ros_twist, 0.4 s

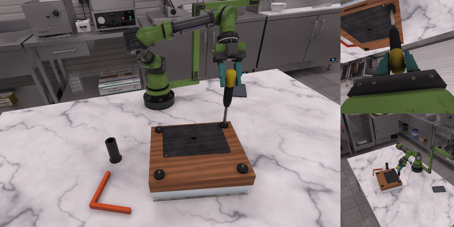R 410 182 285, 58 -12 -81, 21 98 0, 39. Camera 941 -127 592, -80 16 -58, 23 97 -5

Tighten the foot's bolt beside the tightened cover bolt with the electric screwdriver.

twist: {linear: {x: 0.001, y: 0.003, z: -0.002}, angular: {x: 0.00, y: 0.00, z: 0.00}}
gripper: {position: 0.029}
